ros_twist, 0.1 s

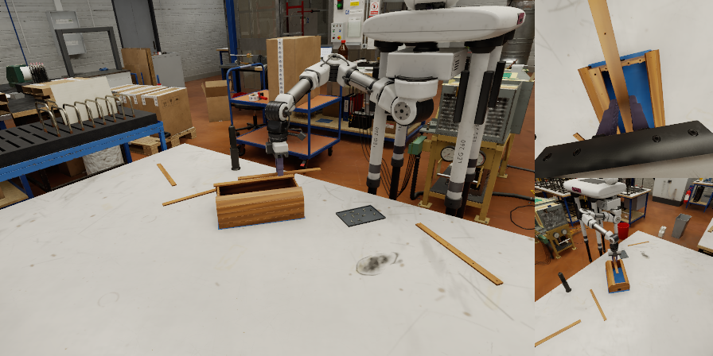R 526 -352 157, 0 0 -100, 66 75 0, 20. Base. Camera 1409 349 661, -69 -59 -42, -63 77 -5

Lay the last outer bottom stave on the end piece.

twist: {linear: {x: 0.028, y: -0.029, z: -0.010}, angular: {x: 0.00, y: 0.00, z: 0.00}}
gripper: {position: 0.018}
cmd_vel: {linear: {x: 0.000, y: 0.000}, angular: {z: 0.00}}
